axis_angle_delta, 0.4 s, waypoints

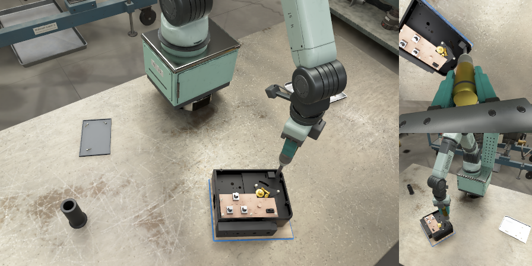R 476 -22 239, 4 11 -99, -34 93 9, 33. Camera 662 -489 829, -46 40 -80, 57 82 8

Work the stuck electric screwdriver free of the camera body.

position: 0.1 0.1 0.1; rotation: 0.66 0.75 0.06 0.6; gripper: 0.1
